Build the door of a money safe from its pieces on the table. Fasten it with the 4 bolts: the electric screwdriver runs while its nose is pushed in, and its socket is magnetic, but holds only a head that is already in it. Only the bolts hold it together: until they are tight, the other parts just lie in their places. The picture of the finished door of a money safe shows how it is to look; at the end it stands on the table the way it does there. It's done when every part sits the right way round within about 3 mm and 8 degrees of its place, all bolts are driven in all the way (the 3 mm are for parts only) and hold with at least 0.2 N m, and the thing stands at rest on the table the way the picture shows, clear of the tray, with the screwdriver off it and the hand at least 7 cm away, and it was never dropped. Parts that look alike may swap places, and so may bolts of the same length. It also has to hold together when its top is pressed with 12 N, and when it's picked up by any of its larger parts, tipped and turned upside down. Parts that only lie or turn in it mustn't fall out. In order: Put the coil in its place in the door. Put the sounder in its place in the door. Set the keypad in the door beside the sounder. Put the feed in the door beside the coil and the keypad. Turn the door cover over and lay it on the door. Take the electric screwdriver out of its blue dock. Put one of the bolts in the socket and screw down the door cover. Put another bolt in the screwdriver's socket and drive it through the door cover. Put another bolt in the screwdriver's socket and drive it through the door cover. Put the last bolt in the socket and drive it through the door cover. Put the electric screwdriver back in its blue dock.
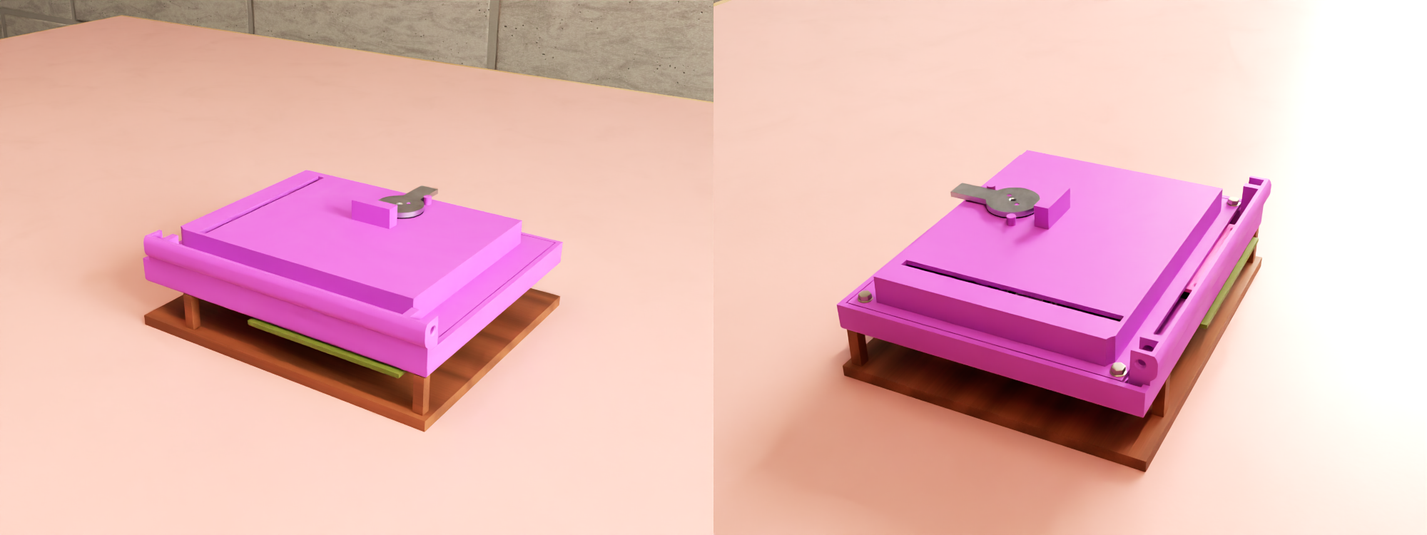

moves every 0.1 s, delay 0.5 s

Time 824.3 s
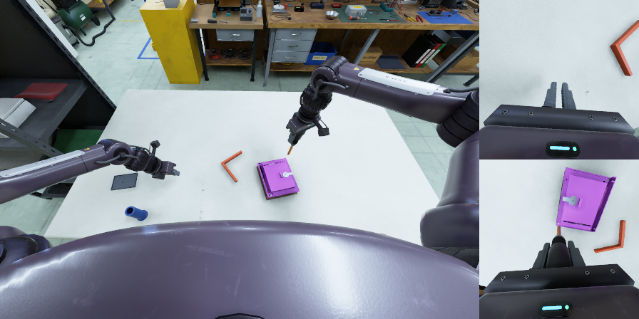C560 R557635353499600503411500454034e603547295 L420670328525595518597476489009e373562260 E500560

L454502495495490505500e501498505
L454502495496490505500
L452502495496490505500
L451504494495490505500
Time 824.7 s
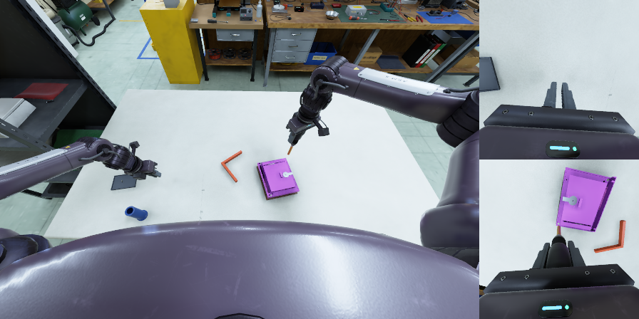C560 R557635353499600503411500454034e603547295 L397672327518598512598482506009e372561258 E500560

L450504495495490505500
L455505495496491505500
L464508496497492504500
L475511497498494503500
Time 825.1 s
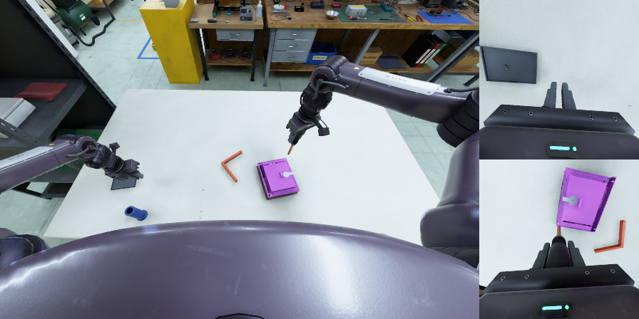C560 R557635353499600503411500454034e603547295 L376673325510599507597489523009e372560259 E500560

L486512498499497503500
L495510499
L499507499
L500503498
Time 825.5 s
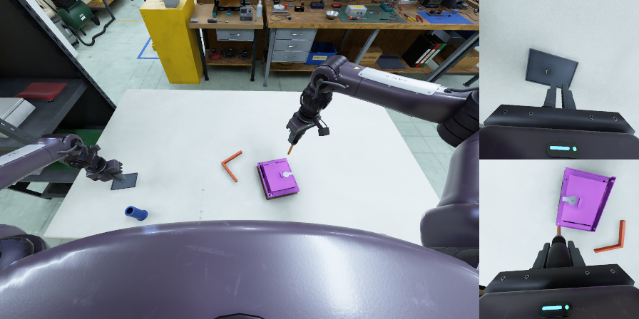C560 R557635353499600503411500454034e603547295 L358675323503600502594496535009e374562263 E500560

L501500499500500500500
L501499499
hold
hold
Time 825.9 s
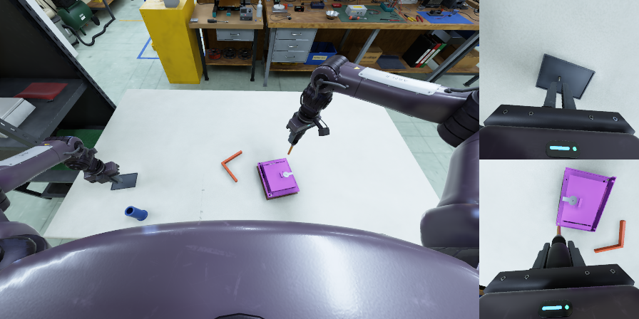C560 R557635353499600503411500454034e603547295 L352681323501600500592499539009e377566268 E500560

hold
hold
hold
hold
hold
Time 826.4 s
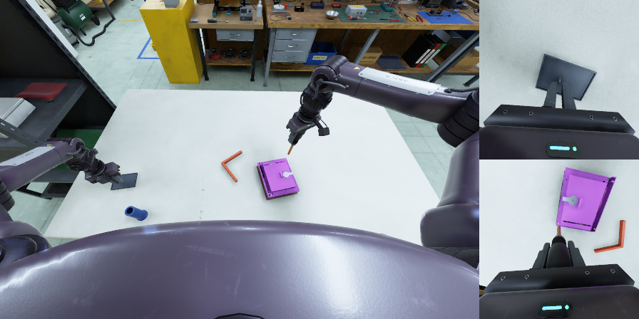C560 R557635353499600503411500454034e603547295 L352682323501600500592499539009e378567268 E500560

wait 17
L501499499
L502502498
L502505498
L502507498
L502507498
L501505498
L500502498
L501501499
L502501499
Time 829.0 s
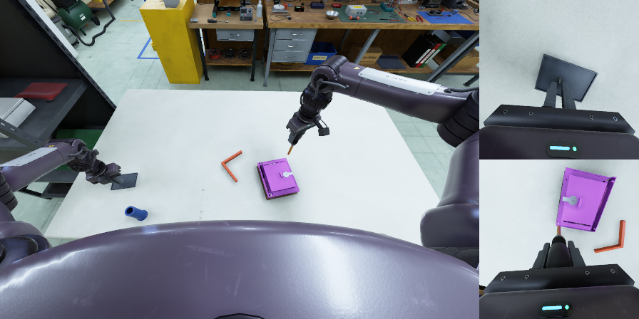C560 R557635353499600503411500454034e603547295 L352684323501600500592499539009e378569269 E500560

hold
hold
L501499499500500500490
hold
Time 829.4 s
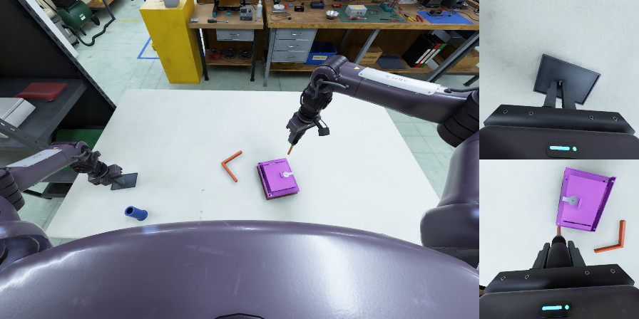C560 R557635353499600503411500454034e603547295 L352686323501600500592499539009e379570270 E500560

hold
hold
hold
hold
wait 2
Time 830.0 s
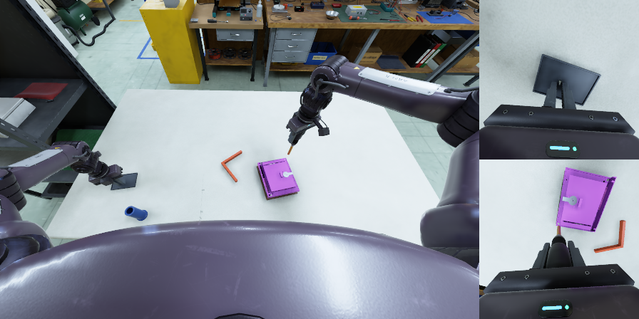C560 R557635353499600503411500454034e603547295 L352686323500600500592500539006e379570270 E500560

hold
hold
hold
hold
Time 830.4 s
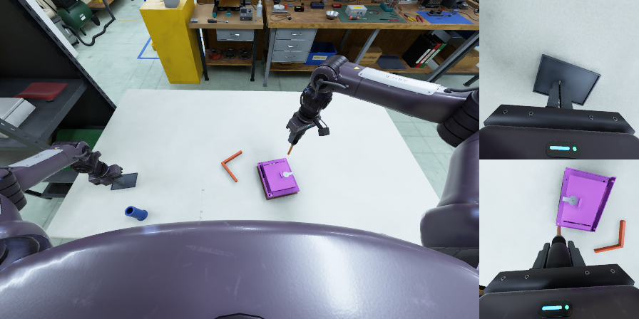C560 R557635353499600503411500454034e603547295 L352686323501600500592499539002e379570270 E500560

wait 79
R500499498500499500500
R498498497500494500500e496493503 L501495498
R494498495500487500500e493486505 L501491498
R489496494500478499500e490482507 L501485499e496491497
R486497491500471499500 L504482499
R483495489499465499500e489491507 L510479498501502499500
R481493488499460499500 L518478499503505496500
R479495486499457499500 L529486500505507494500
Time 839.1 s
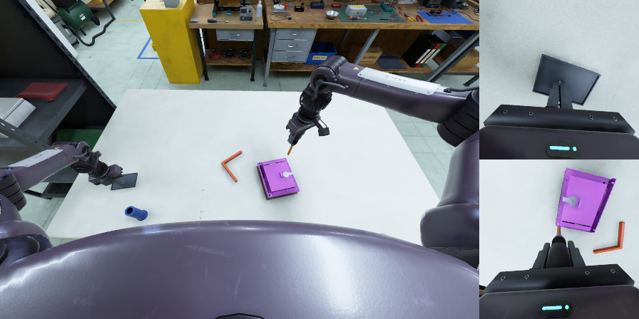C560 R556636352499600502415500448034e602545296 L352686323501600500592500539002e379569270 E500560

R478496486499456499500e484490509 L538493500506509493500
R478495487499455499500 L546496500508512491500
R478494487499455499500 L551497501509513490500
R479495488499457500500 L551498500510512491500
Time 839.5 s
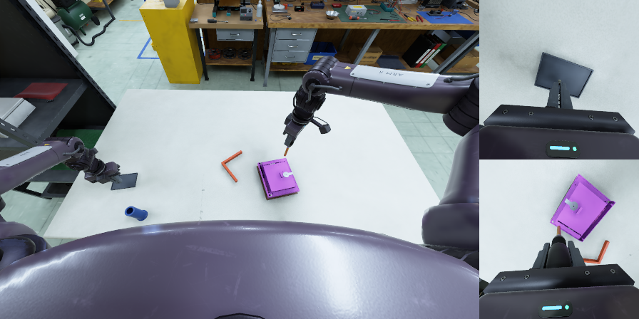C560 R550634349499600501441501419034e599540297 L354679323501600501593499538002e376564266 E500560

R480496488498459500500e482490507 L550498500510512491500
R481495488498460500500 L551497500511512491500
R480494488499459501500 L552497501512513491500
R479494487498457501500e480489506 L552497500512512492500
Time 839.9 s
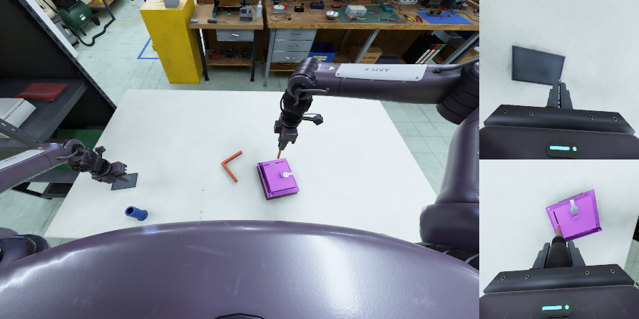C560 R539632343501600499514499401034e592535302 L373675323514598510596484521002e371560257 E500560

R478494487498455501500 L553497499512512492500
R477494487498455501500 L551497500513511493500
R478495487498456501500 L549498500513510494500
R479495488498457501500 L550498500514510494500
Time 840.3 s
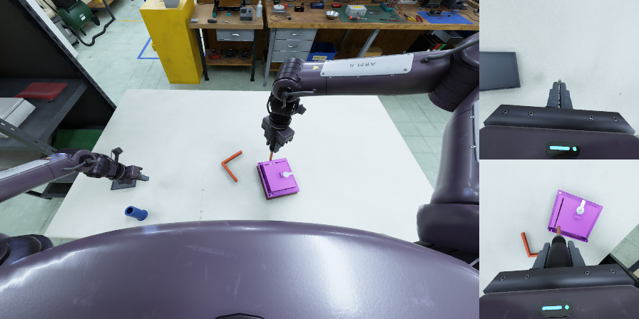C560 R529630339502600498570497428034e585530304 L395674324530593521595469499002e370559252 E500560

R481496489498460501500 L551497499515511493500
R483498490498466502500 L551496499514510494500
R486501492498473502500 L549496500514509495500e506514511
R491506494499481501500 L550496500515509495500
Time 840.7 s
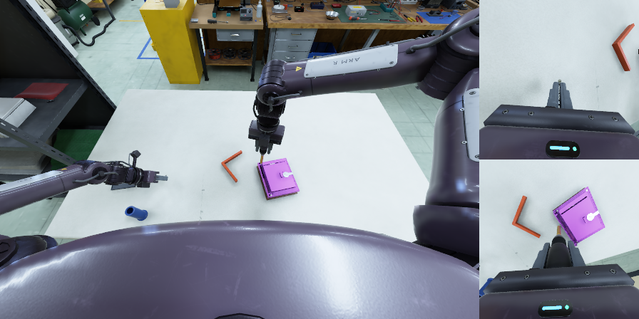C560 R519629334503600496599497489034e576526306 L417674324545584531589462476002e371561252 E500560

R496510496500489500500 L551496500516509495500
R499512497500495500500 L551496499517508495500
R500511498 L551496499517507495500
R501507499 L549496499516506495500
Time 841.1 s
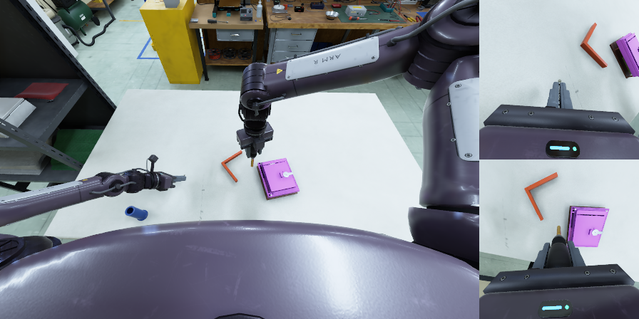C560 R511628329504600495590499544034e568523308 L439673325557571540580461454002e373566255 E500560

R501503499 L548495499516506496500
L548495498517506496500e522527513
L549495497518505496500
R501499499 L547496498517504497500
